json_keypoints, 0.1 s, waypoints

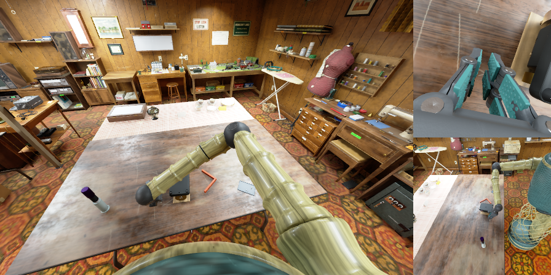R 561 258 842, 42 5 -91, 13 -99 0, 14. Camera 136 -5 1641, 77 -5 -63, -6 -100 0
{"arm": {"points": [511.6, 252.6, 951.4, 559.3, 275.2, 842.4, 563.6, 241.7, 842.5]}}

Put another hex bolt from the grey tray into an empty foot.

{"arm": {"points": [519.4, 253.7, 950.5, 565.0, 275.4, 840.3, 568.2, 240.8, 840.3]}}
